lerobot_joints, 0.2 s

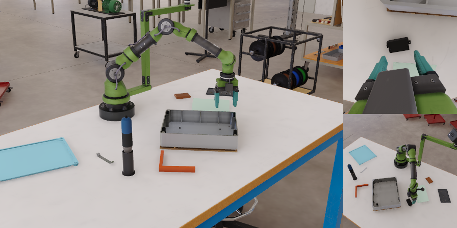R joints -53 45 -18 77 -5 70 50, 382 346 65, 1 0 -100, -58 -81 0, 76. Camera 1523 -1155 803, -65 65 -39, 71 71 0
{"j1.pos": -53.1, "j2.pos": 45.0, "j3.pos": -17.5, "j4.pos": 77.4, "j5.pos": -5.1, "j6.pos": 70.0, "j7.pos": 49.6, "grip.pos": 81}

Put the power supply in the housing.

{"j1.pos": -53.1, "j2.pos": 45.6, "j3.pos": -17.4, "j4.pos": 77.7, "j5.pos": -4.7, "j6.pos": 69.1, "j7.pos": 49.8, "grip.pos": 81}
